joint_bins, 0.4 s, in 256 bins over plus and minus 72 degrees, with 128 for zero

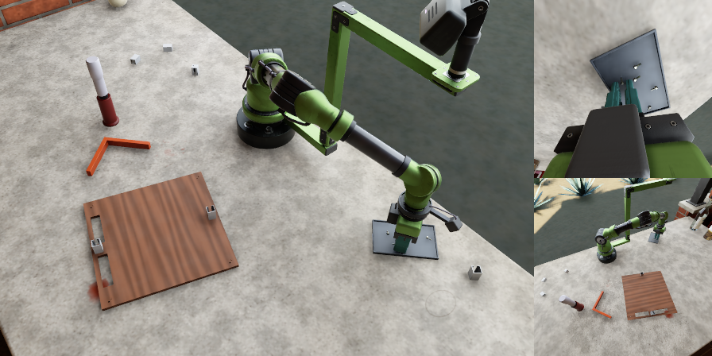R joints -59 63 54 78 -74 78 154, 6 518 15, 0 0 -100, -84 -54 0, 12. Camera 659 857 970, -41 -54 -74, -79 61 0

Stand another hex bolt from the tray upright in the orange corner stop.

128 128 128 128 128 128 128 33
